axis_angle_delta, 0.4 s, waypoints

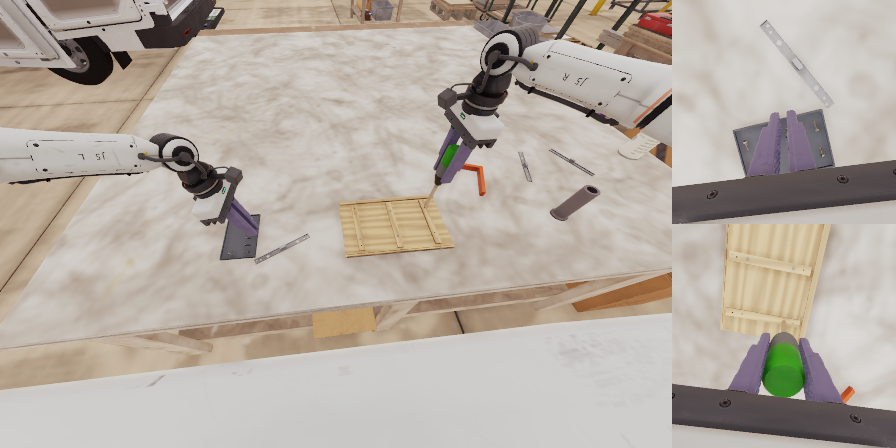R 548 -329 165, 0 2 -100, 100 3 0, 38. L 498 185 55, -2 -24 -97, -99 11 -1, 9. Base. Camera 142 -8 565, 56 -6 -82, -11 -99 0

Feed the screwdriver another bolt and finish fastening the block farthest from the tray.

right position: -0.2 0.0 -1.0; rotation: 0.75 -0.66 -0.06 0.1; gripper: 2.8
left position: 0.0 0.0 0.0; gripper: 1.0
base: 0.0 0.0 0.0
